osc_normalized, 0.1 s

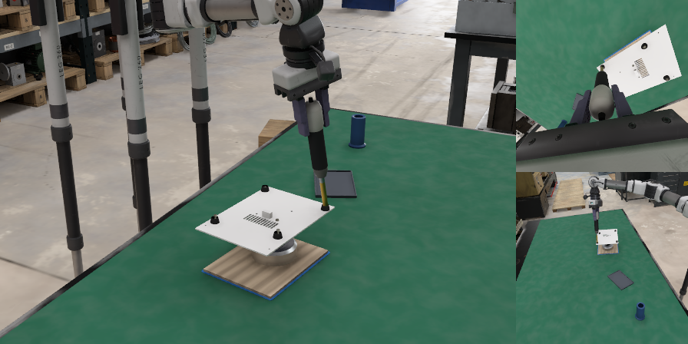R 726 -418 278, 7 20 -98, -48 -85 -20, 35. Base. Camera 1157 -1436 670, -43 81 -40, 88 47 -1

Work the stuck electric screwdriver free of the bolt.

[-0.004, -0.007, 0.002, 0.011, -0.008, 0.007, 0.55, 0.000, 0.000, 0.000]
